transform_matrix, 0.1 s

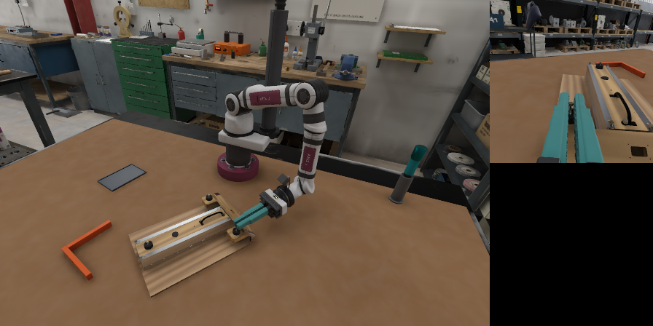R 339 155 82, 83 -54 -15, -55 -83 -1, 6. Camera 785 337 599, -78 -30 -55, -39 92 4
matrix: 0.120 -0.551 0.826 0.339 -0.089 -0.834 -0.544 0.155 0.989 -0.009 -0.149 0.082; gripper: 0.006

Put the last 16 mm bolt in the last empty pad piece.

matrix: 0.120 -0.551 0.826 0.339 -0.089 -0.834 -0.544 0.155 0.989 -0.008 -0.149 0.080; gripper: 0.004
